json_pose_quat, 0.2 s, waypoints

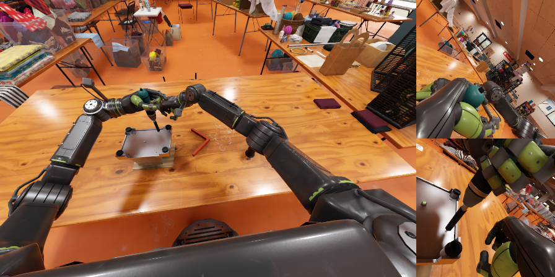R 619 113 141, 12 22 -97, 48 84 25, 4, tips 18 33 107, 18 61 108, 7 44 74, -10 41 66, -22 40 60. L 519 102 305, -50 -87 1, -87 50 -2, 20, tips 15 -23 124, 15 -71 125, 6 -44 74, -9 -37 71, -22 -33 68. Base. Head -8 52. Camera 99 -8 611, 61 -8 -79, -14 -99 0
{"right": {"position": [0.619, 0.113, 0.141], "rotation": [0.032, 0.254, 0.959, 0.124], "gripper": 0.004, "thumb": [0.018, 0.033, 0.107], "index": [0.018, 0.061, 0.108], "middle": [0.007, 0.044, 0.074], "ring": [-0.010, 0.041, 0.066], "little": [-0.022, 0.040, 0.060]}, "left": {"position": [0.519, 0.102, 0.305], "rotation": [0.611, 0.346, -0.614, 0.361], "gripper": 0.020, "thumb": [0.015, -0.023, 0.124], "index": [0.015, -0.071, 0.125], "middle": [0.006, -0.044, 0.074], "ring": [-0.009, -0.037, 0.071], "little": [-0.022, -0.033, 0.068]}, "base": [0.000, 0.000, 0.000], "head": [-0.136, 0.904]}

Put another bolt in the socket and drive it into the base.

{"right": {"position": [0.619, 0.112, 0.141], "rotation": [0.031, 0.254, 0.958, 0.125], "gripper": 0.005, "thumb": [0.017, 0.033, 0.107], "index": [0.018, 0.063, 0.108], "middle": [0.007, 0.043, 0.074], "ring": [-0.010, 0.040, 0.066]}, "left": {"position": [0.520, 0.102, 0.304], "rotation": [0.608, 0.346, -0.617, 0.360], "gripper": 0.019, "thumb": [0.015, -0.022, 0.125], "middle": [0.006, -0.044, 0.072], "ring": [-0.010, -0.043, 0.060], "little": [-0.021, -0.040, 0.051]}, "base": [0.000, 0.000, -0.001], "head": [-0.143, 0.902]}
